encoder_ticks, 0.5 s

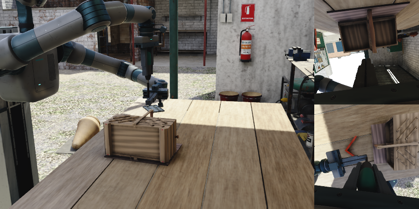R joints 113 -1 -97 77 -66 88 -83, 576 127 1082, 0 0 -100, -35 -94 0, 32. L joints 54 55 -70 95 -19 51 -98, 574 136 936, -1 -100 -7, 100 -1 0, 2. Torso joints 660. Base. Camera 962 -1292 1329, -23 94 -26, 97 23 -2
3334,2033,949,2929,1293,3053,1108,32,2657,2675,1247,3133,1828,2634,928,2,660,0,0,2048

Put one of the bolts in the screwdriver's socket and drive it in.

3322,2036,942,2949,1282,3038,1121,23,2657,2675,1247,3134,1828,2633,928,0,660,0,0,2048
